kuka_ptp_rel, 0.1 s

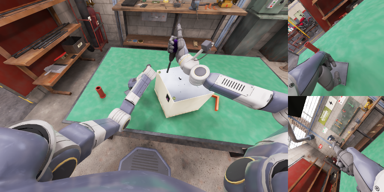R joints 45 85 -94 103 149 28 25, 599 -25 1157, 35 93 13, 93 -37 8, 0, tips 66 95 80, 21 37 71, 5 31 63, -11 29 61, -29 43 74. L joints -18 44 -8 58 -33 -105 98, 583 139 792, 8 -1 -100, -16 -99 0, 7, tips 17 -31 107, 18 -63 108, 7 -44 74, -10 -40 66, -22 -39 59. Torso joints 526. Base. Camera 106 8 1377, 57 7 -82, 13 -99 0

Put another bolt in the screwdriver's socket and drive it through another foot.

L: PTP_REL {A1 -0.94, A2 0.70, A3 0.94, A4 -1.63, A5 -0.16, A6 -1.62, A7 3.71}
L: GRIP(7.2)
